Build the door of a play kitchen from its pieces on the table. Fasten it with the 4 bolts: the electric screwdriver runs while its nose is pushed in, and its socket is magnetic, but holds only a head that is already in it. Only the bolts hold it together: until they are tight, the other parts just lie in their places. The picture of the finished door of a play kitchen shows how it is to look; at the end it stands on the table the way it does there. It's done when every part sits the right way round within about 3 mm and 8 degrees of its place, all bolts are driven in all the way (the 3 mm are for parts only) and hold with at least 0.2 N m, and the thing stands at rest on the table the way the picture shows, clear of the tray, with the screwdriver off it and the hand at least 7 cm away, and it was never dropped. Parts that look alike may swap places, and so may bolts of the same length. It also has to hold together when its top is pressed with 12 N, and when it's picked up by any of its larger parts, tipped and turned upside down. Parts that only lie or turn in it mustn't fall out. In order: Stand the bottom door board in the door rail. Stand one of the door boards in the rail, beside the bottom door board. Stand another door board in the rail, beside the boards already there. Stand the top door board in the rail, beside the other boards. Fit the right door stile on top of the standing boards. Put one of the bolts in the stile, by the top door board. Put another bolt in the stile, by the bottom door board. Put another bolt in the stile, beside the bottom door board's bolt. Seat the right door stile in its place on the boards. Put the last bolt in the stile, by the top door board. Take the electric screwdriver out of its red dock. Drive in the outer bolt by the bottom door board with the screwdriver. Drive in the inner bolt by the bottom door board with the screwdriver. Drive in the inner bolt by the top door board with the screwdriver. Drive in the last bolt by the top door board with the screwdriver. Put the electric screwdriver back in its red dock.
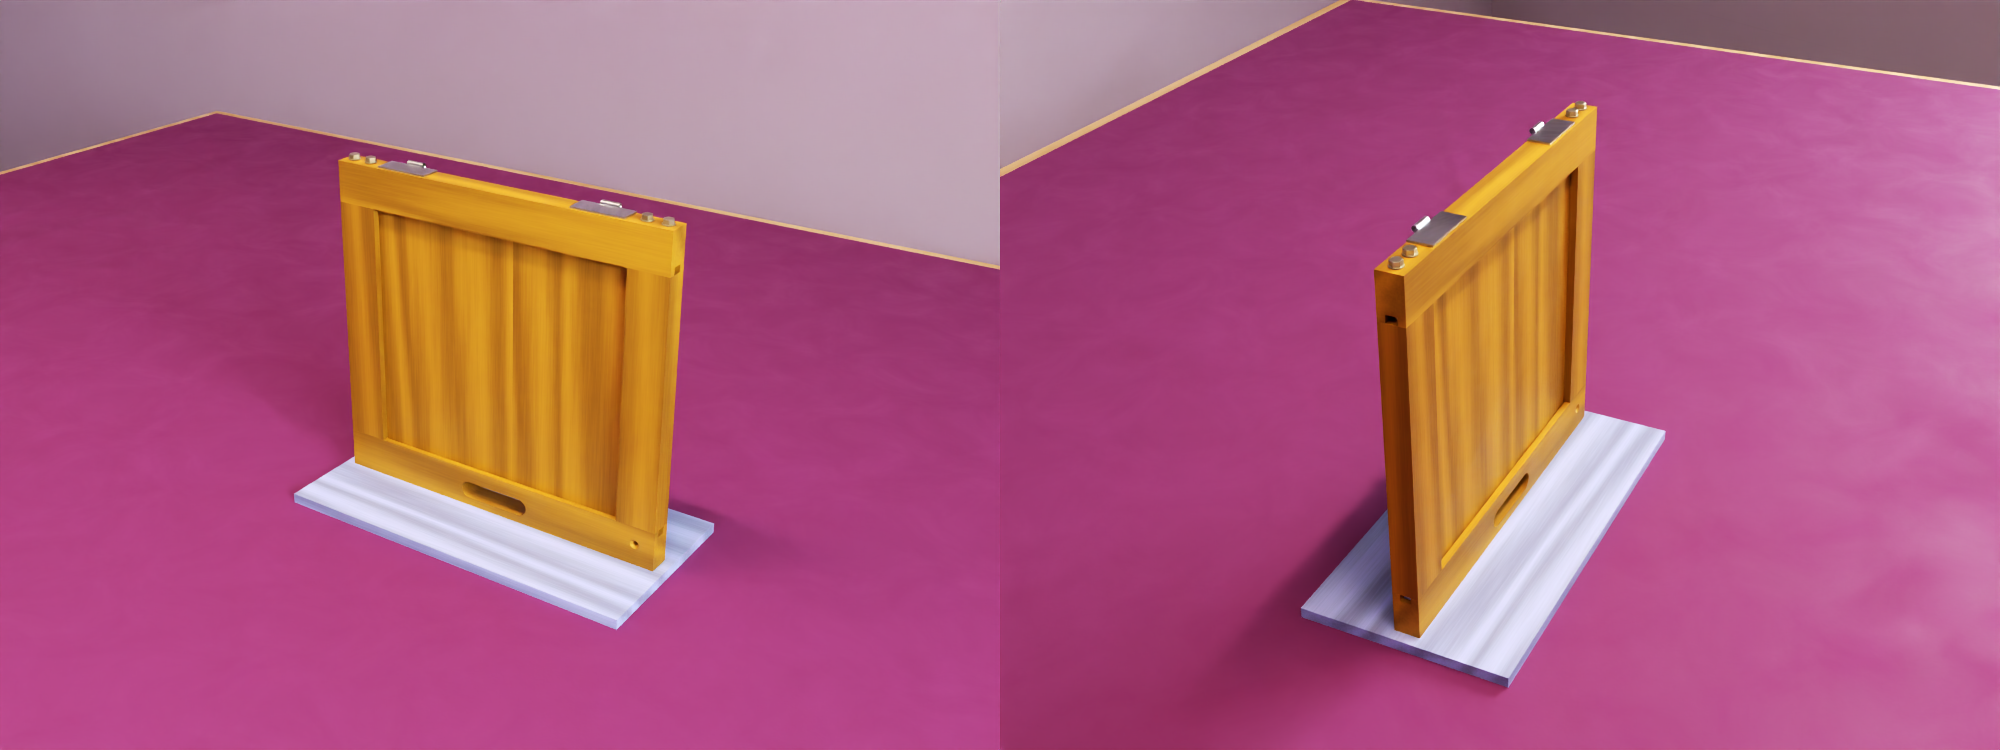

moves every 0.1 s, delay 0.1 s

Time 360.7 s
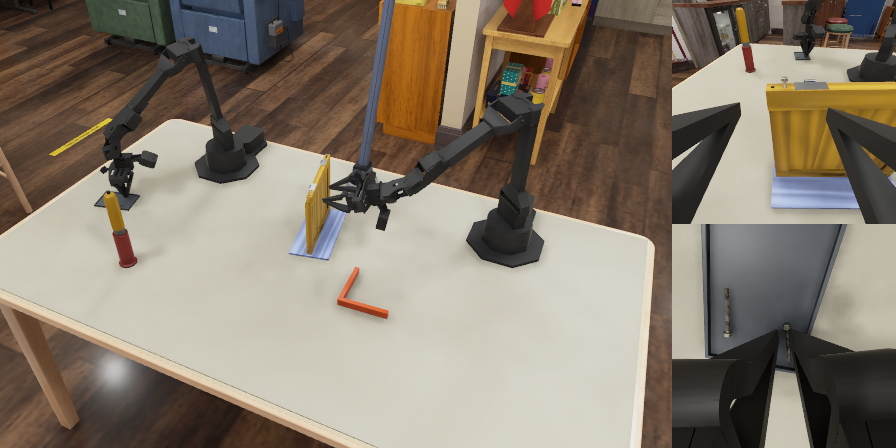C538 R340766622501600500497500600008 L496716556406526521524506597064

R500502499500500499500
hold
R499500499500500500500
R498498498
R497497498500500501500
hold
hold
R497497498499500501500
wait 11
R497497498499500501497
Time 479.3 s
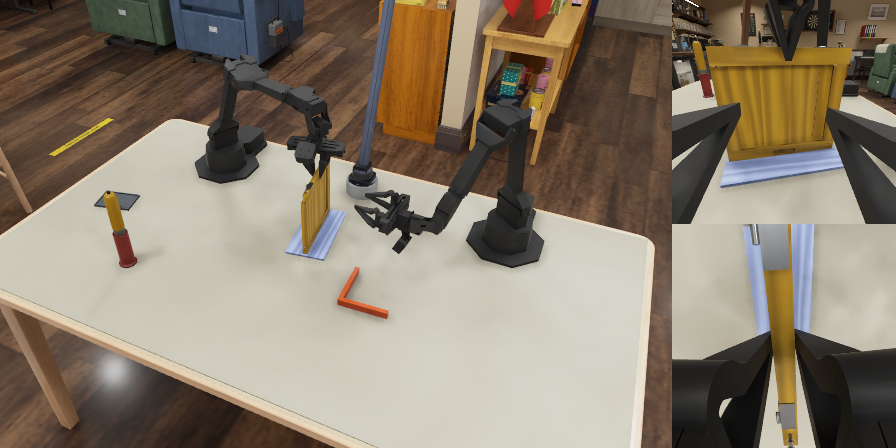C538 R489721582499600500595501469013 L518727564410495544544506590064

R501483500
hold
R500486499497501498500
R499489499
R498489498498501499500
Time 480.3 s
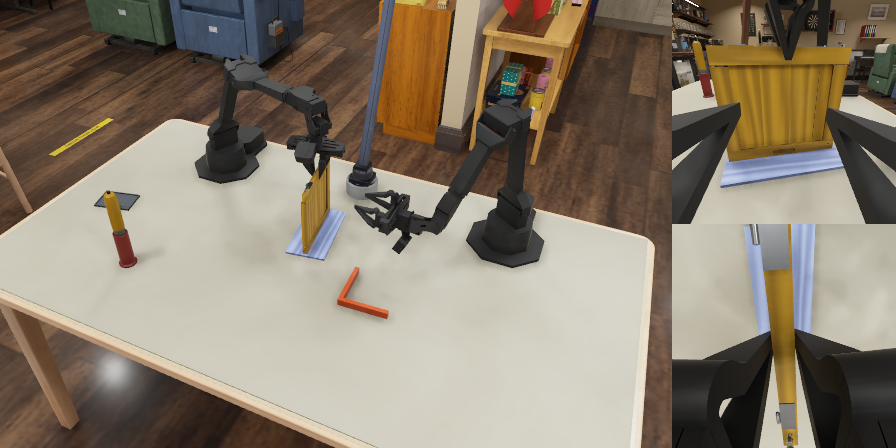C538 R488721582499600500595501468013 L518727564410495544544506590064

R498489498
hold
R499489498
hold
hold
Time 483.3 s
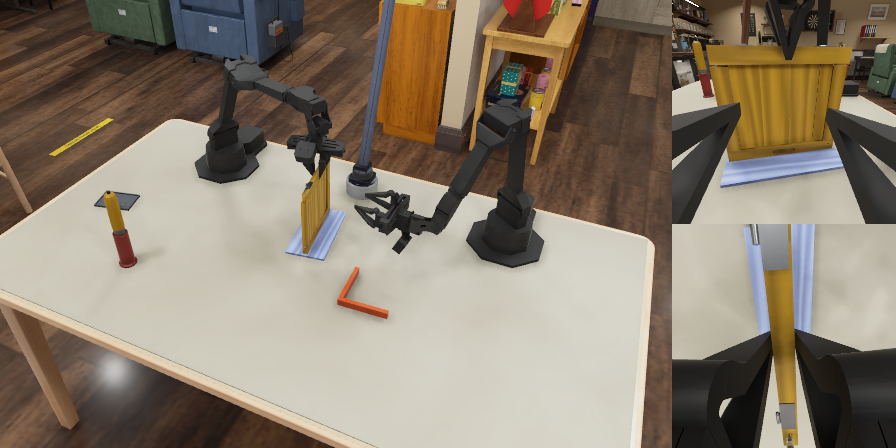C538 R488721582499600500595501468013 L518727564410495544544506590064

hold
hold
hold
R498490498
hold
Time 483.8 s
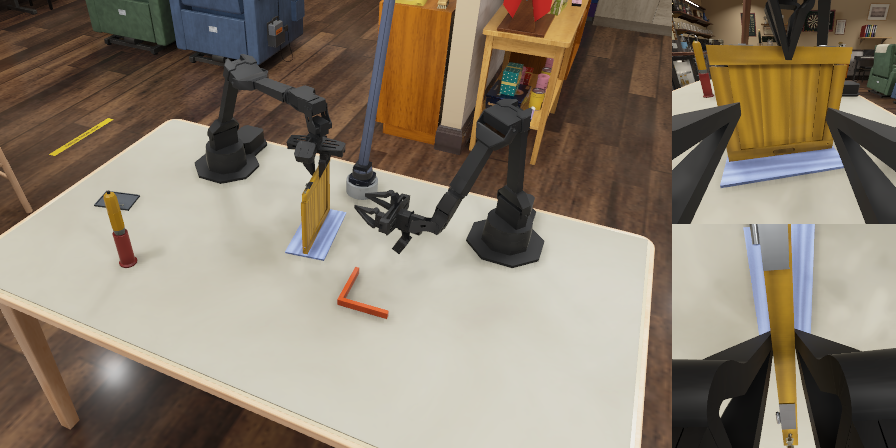C538 R488721582499600500595501468013 L518727564410495544544506590064

hold
hold
hold
hold
hold
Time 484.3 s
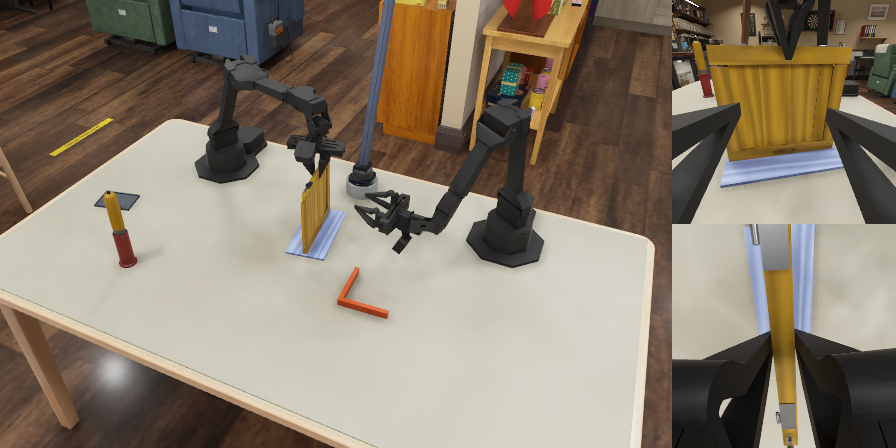C538 R488721582499600500595501467013 L518727564410495544544506590064

hold
hold
hold
hold
hold
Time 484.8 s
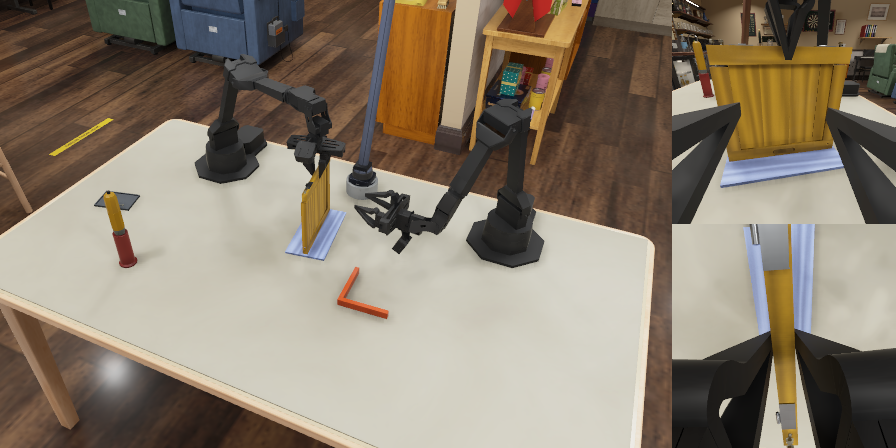C538 R488721582499600500595501467013 L518727564410495544544506590064

hold
hold
hold
hold
hold
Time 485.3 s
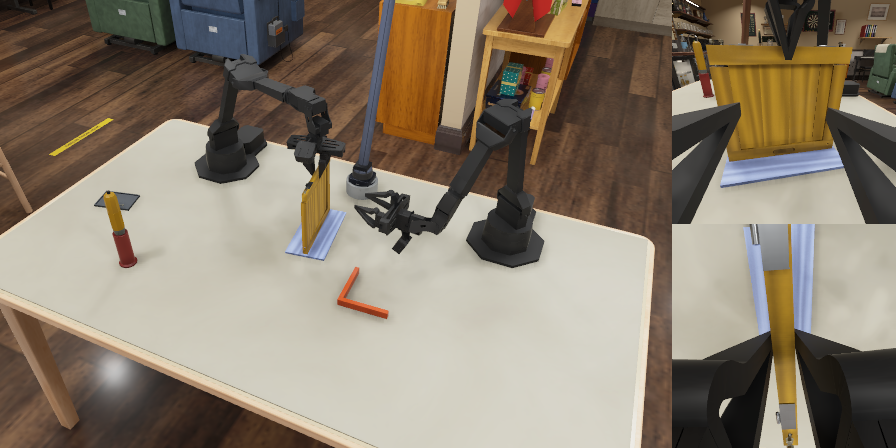C538 R488721582499600500595501467013 L518727564410495544544506590064

hold
hold
hold
hold
hold
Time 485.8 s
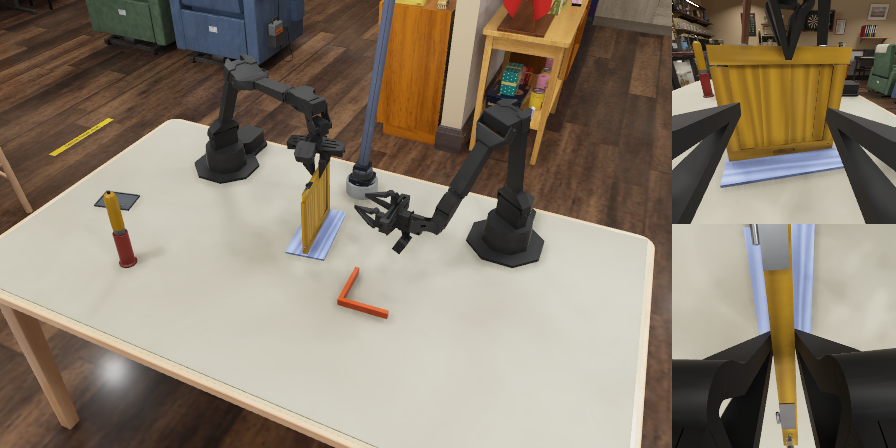C538 R488721582499600500595501467013 L518727564410495544544506590064

hold
hold
hold
R499492498499500499500
R500495499
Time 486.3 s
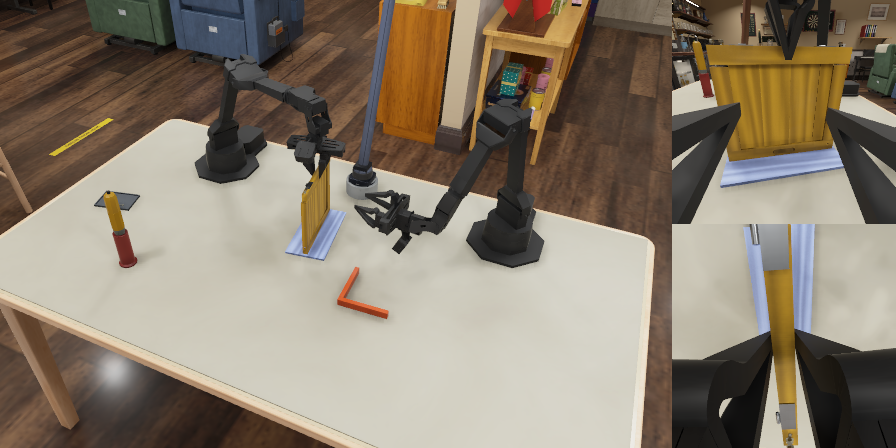C538 R488721582499600500595501468013 L518727564410495544544506590064

R500496499
R501496498499500499500
R500492498498500499500
R498487498498501498500
hold
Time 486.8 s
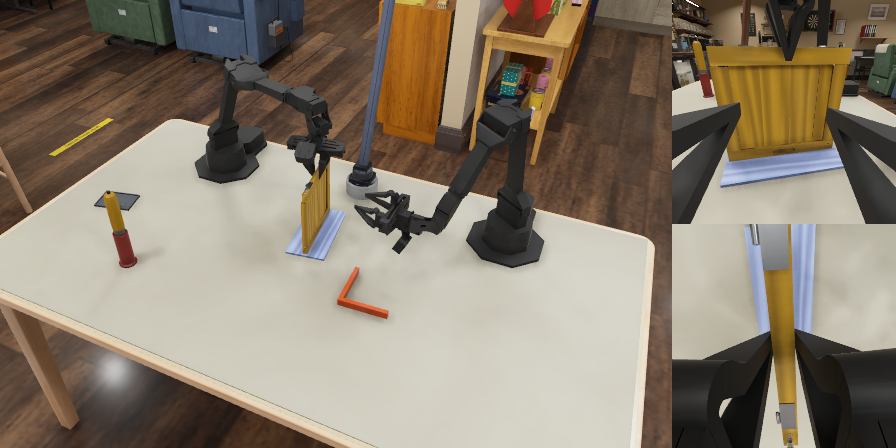C538 R488721582498600500595502468013 L518727564410495544544506590064

R497486498
R497486497497502498500
hold
hold
hold
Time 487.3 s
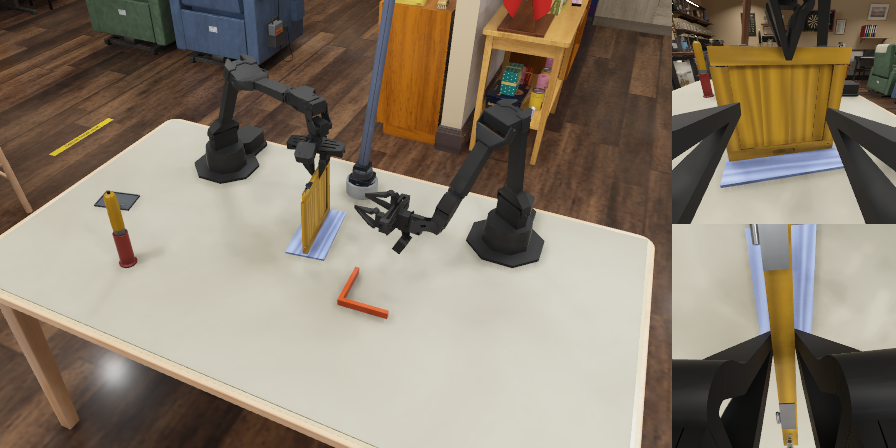C538 R488721582499600500595501468013 L518727564410495544544506590064

R497487497
R498488497
R498489497
hold
hold
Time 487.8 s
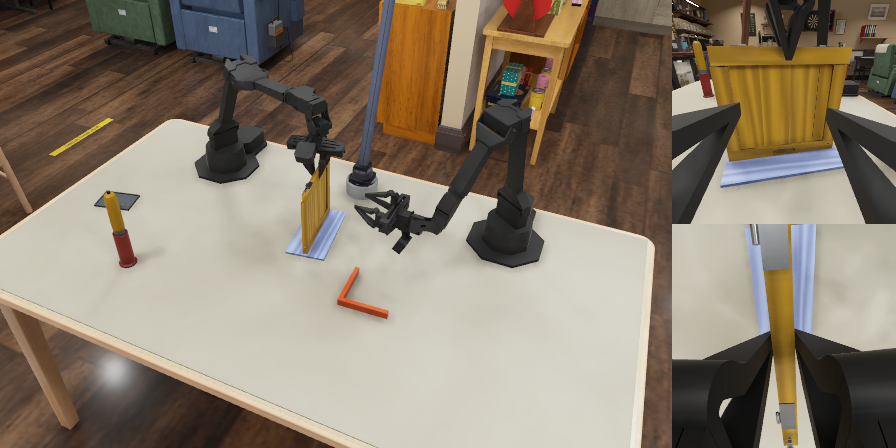C538 R488721582499600500595502468013 L518727564410495544544506590064

R498489497498501498500
hold
hold
hold
hold
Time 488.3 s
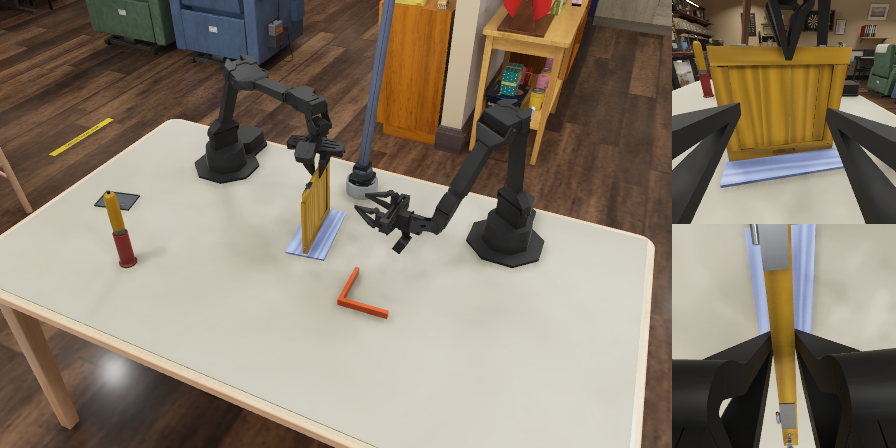C538 R488721582499600501595501468013 L518727564410495544544506590064

hold
hold
hold
hold
hold
hold
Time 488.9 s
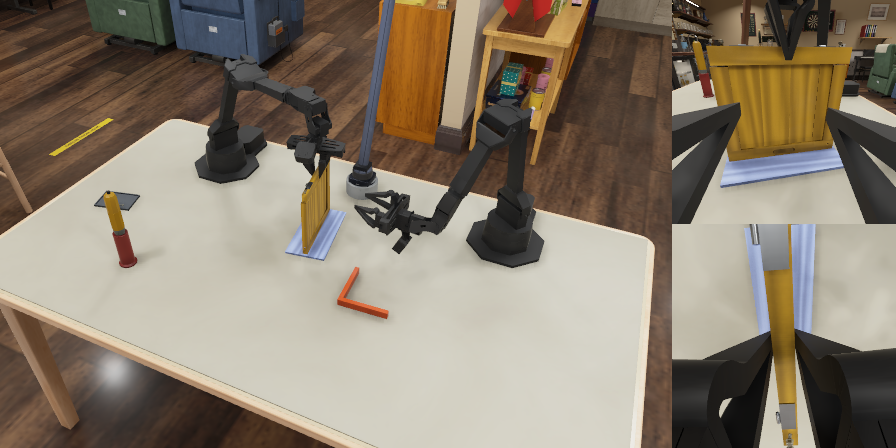C538 R488721582499600501595501468013 L518727564410495544544506590064

hold
hold
hold
hold
hold
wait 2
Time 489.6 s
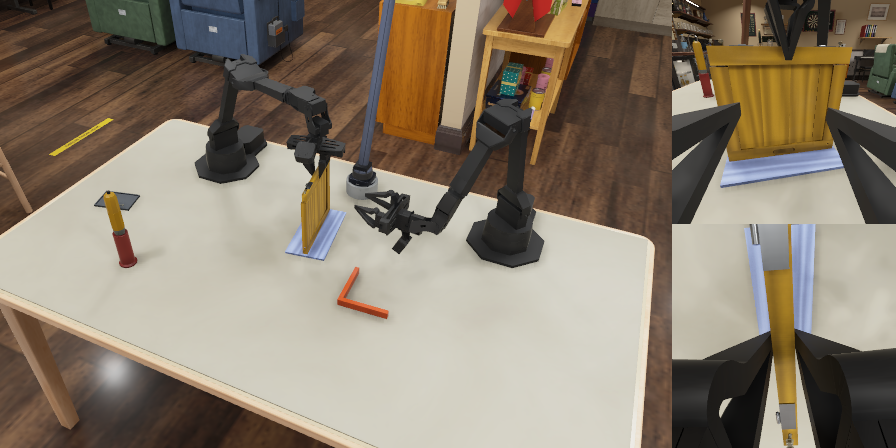C538 R488721582499600500595501468013 L518727564410495544544506590064

hold
hold
hold
R500489499
R500491499498501499500
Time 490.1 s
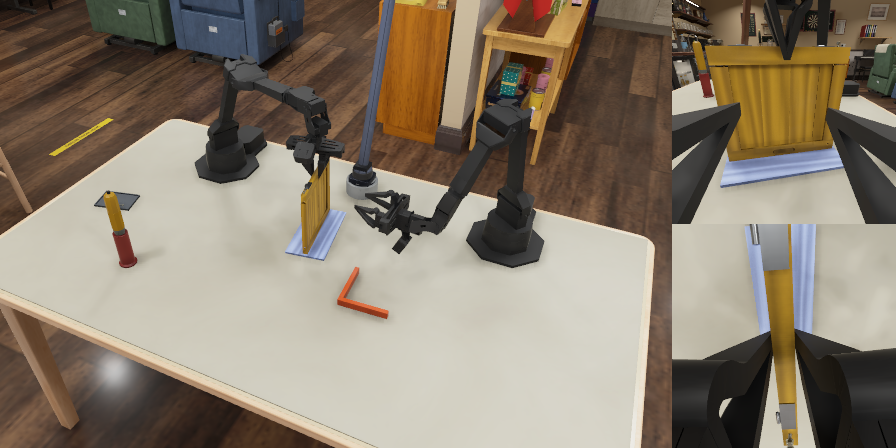C538 R488721582499600500594501467013 L518727564410495544544506590064

R501494499
R500496499499501500500
R500496499
hold
R500495499
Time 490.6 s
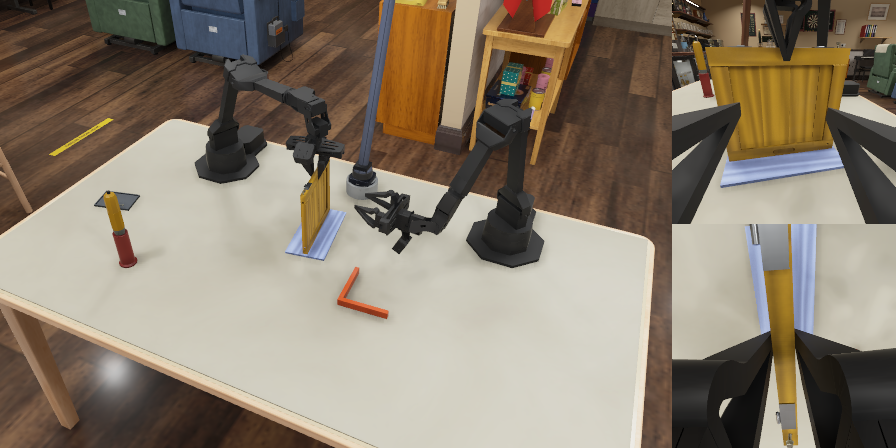C538 R488721582498600501594502466013 L518727564410495544544506590064

R500493499
R500490500498500498500
R500489500
hold
hold
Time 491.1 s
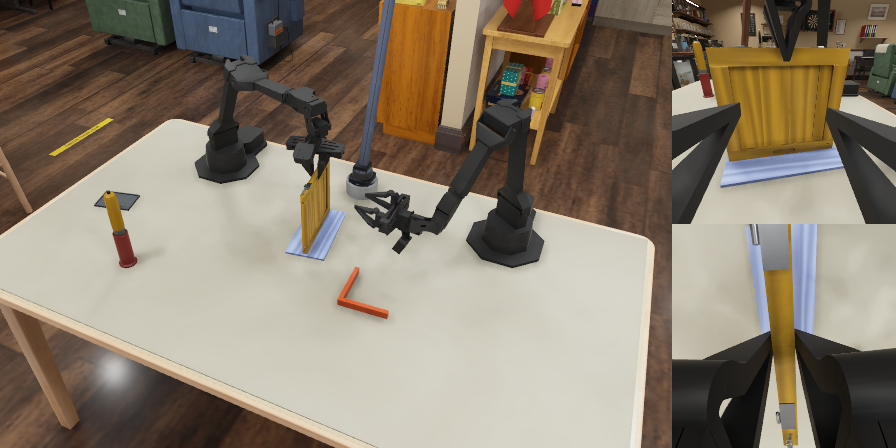C538 R488721582498600501594502466013 L518727564410495544544506590064

hold
hold
hold
hold
hold
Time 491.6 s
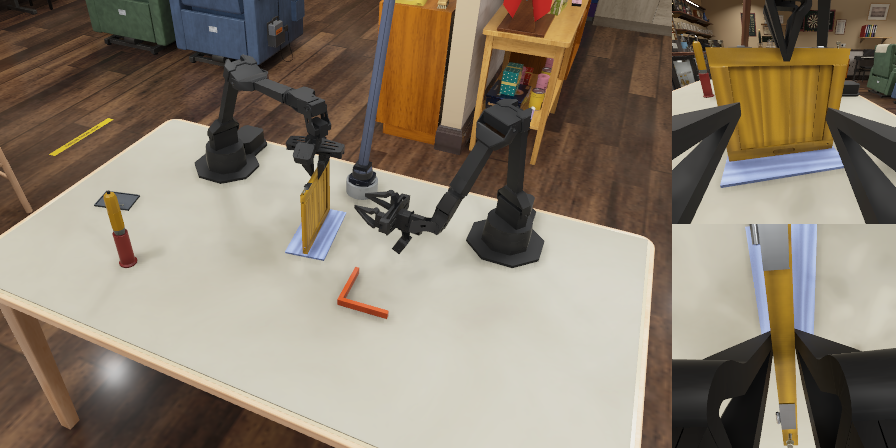C538 R488721582498600501594502466013 L518727564410495544544506590064

hold
hold
hold
hold
hold
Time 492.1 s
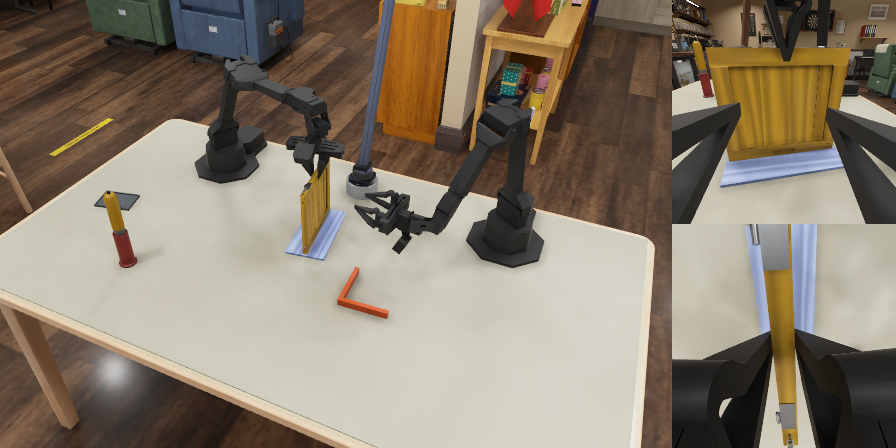C538 R488721582498600501594502466013 L518727564410495544544506590064

hold
hold
hold
hold
hold
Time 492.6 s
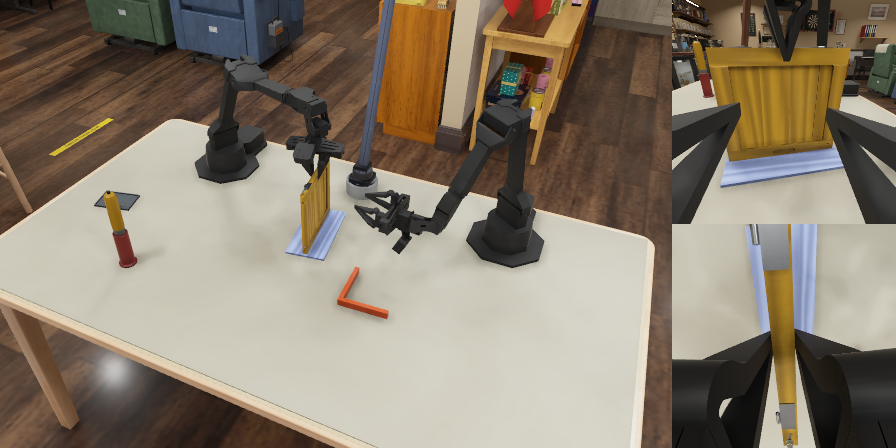C538 R488721582498600501594502466013 L518727564410495544544506590064

hold
hold
hold
hold
hold
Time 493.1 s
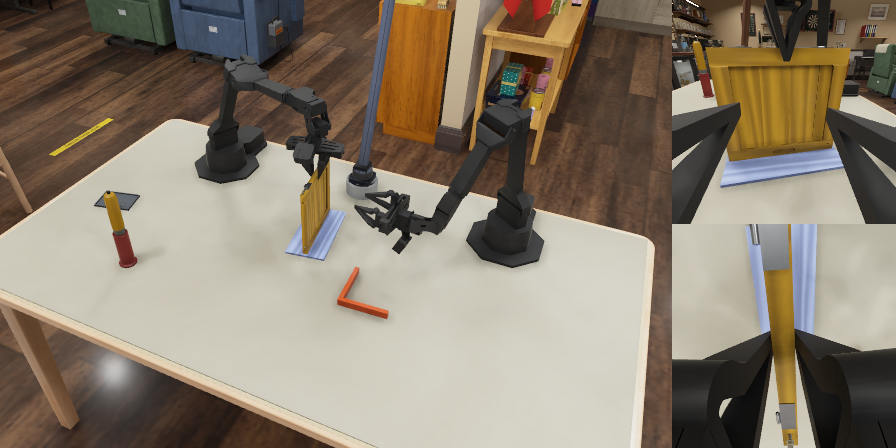C538 R488721582498600501594502466013 L518727564410495544544506590064

hold
hold
hold
hold
hold
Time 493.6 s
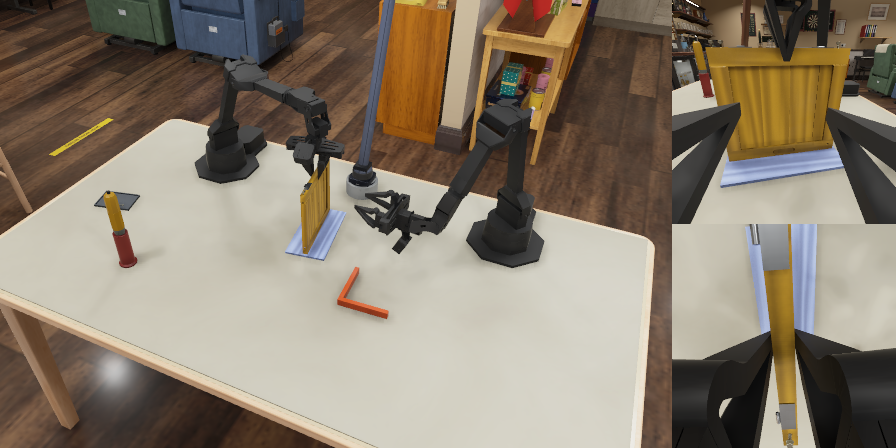C538 R488721582498600501594502466013 L518727564410495544544506590064

hold
hold
hold
hold
hold
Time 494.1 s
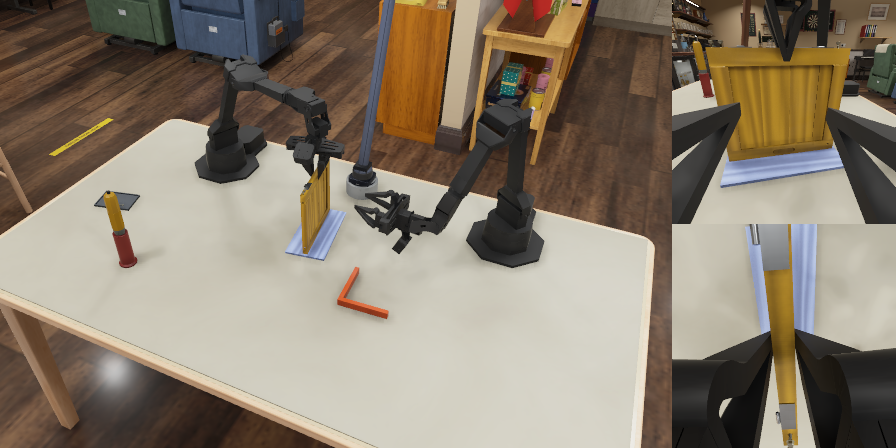C538 R488721582498600501594502466013 L518727564410495544544506590064

hold
hold
hold
hold
hold
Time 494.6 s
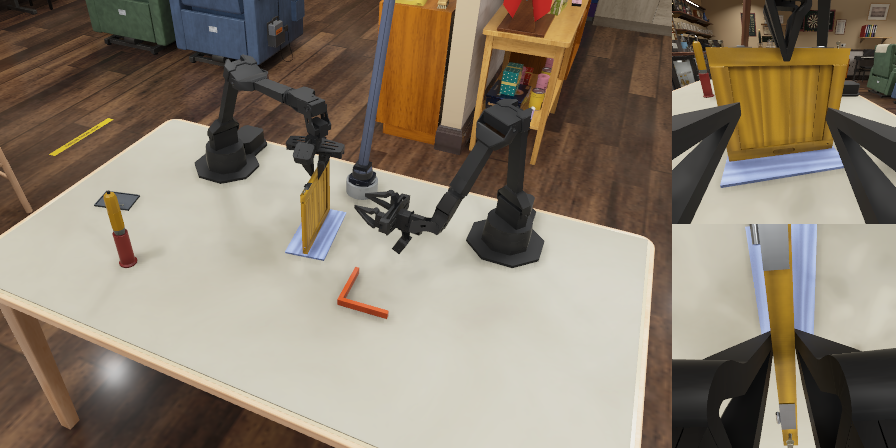C538 R488721582498600501594502466013 L518727564410495544544506590064

hold
hold
hold
hold
hold
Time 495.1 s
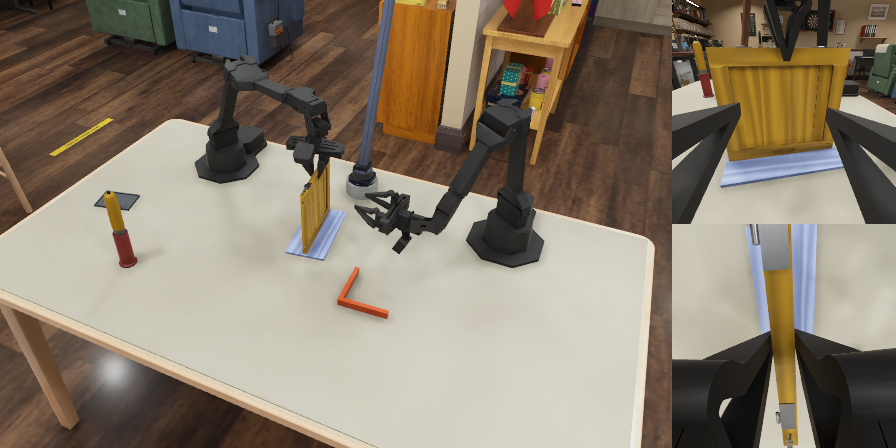C538 R488721582498600501594502466013 L518727564410495544544506590064

hold
hold
hold
hold
hold
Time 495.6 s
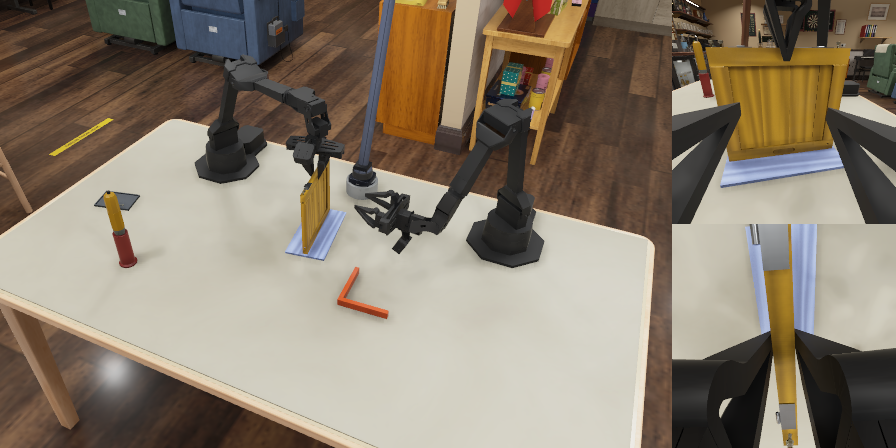C538 R488721582498600501594502466013 L518727564410495544544506590064

hold
hold
hold
hold
R500490500
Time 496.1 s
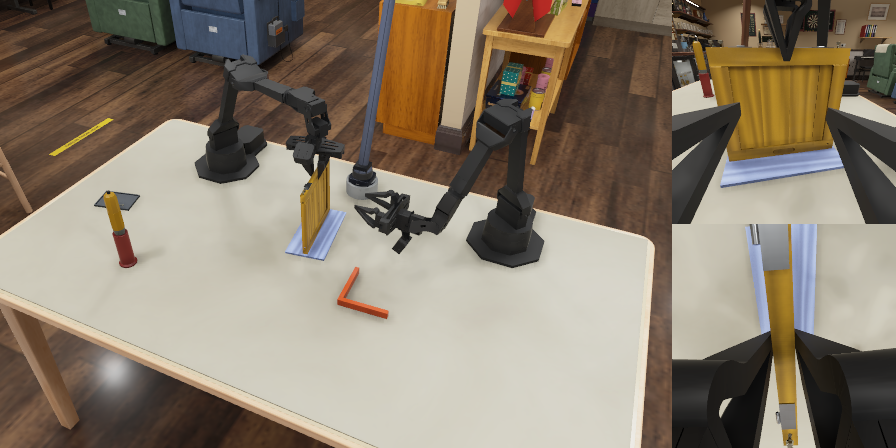C538 R488721582498600501594502466013 L518727564410495544544506590064

R500493499498500499500
R500496499499500499500
R500497498
hold
hold
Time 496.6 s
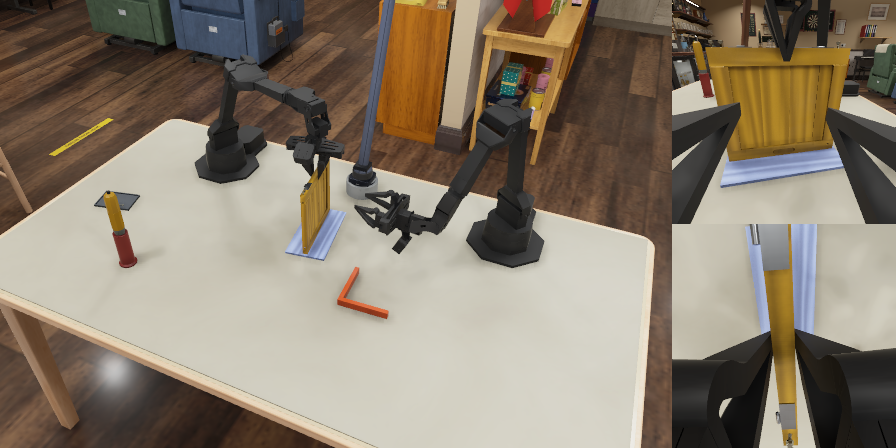C538 R488721582498600501594502466013 L518727564410495544544506590064

R500496498
R500493499
R499491499498500498500
R499490499
hold
